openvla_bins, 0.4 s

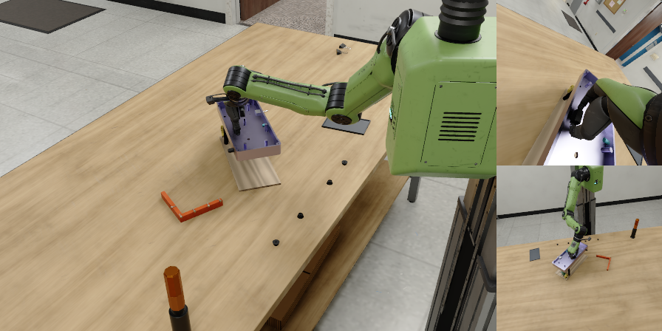R -38 -117 1555, 13 80 58, -20 -55 81, 22, tips 15 21 124, 15 73 125, 7 43 74, -10 40 66. Base. Camera 937, -4 -81 -58

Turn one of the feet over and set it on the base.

127 109 115 131 132 131 58 128 128 128 128 128 128 128 128 128 128 128 128 128 128 128
